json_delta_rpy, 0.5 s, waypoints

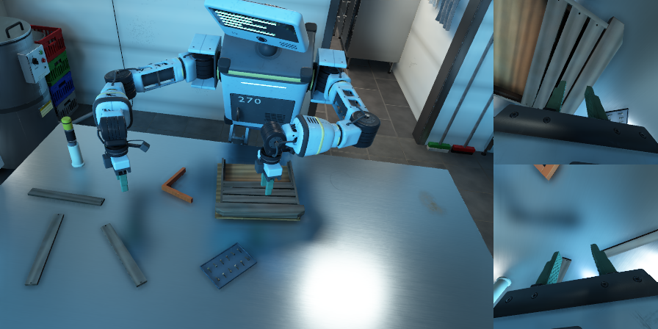R 581 -418 107, 4 -1 -100, 82 57 3, 56. L 512 58 107, 1 1 -100, 92 38 1, 36. Base. Camera 1439 37 937, -78 -4 -63, -12 99 7

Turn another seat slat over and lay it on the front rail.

{"right": {"position": {"x": 0.5, "y": -71.7, "z": -67.9}, "rotation": {"roll": 0.4, "pitch": 2.8, "yaw": -36.2}}, "left": {"position": {"x": 0.1, "y": 0.0, "z": -0.1}}}
